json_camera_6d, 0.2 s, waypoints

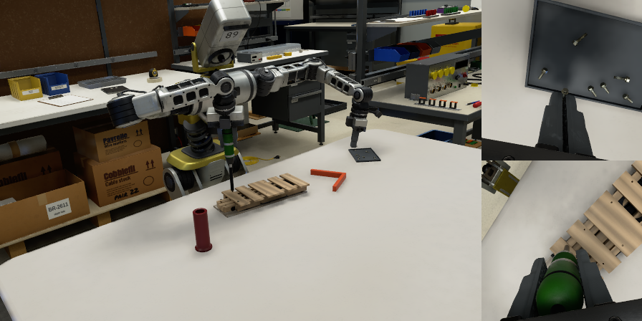R -38 -56 1431, 8 82 57, 100 -5 -8, 31. L 466 -67 1848, -8 93 37, -2 37 -93, 2. Base. Camera 1398, -7 -94 -34
{"right": {"position": [-0.038, -0.056, 1.431], "rotation": [0.038, -0.572, 0.819, 0.996, -0.045, -0.078], "gripper": 0.031}, "left": {"position": [0.466, -0.067, 1.848], "rotation": [0.996, 0.085, 0.014, -0.018, 0.366, -0.930], "gripper": 0.002}, "base": [0.000, 0.000, 0.000]}

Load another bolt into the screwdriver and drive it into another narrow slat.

{"right": {"position": [-0.037, -0.049, 1.432], "rotation": [0.038, -0.571, 0.820, 0.996, -0.044, -0.077], "gripper": 0.021}, "left": {"position": [0.452, -0.069, 1.837], "rotation": [0.983, 0.074, 0.165, 0.122, 0.405, -0.906], "gripper": 0.000}, "base": [0.000, 0.000, 0.000]}
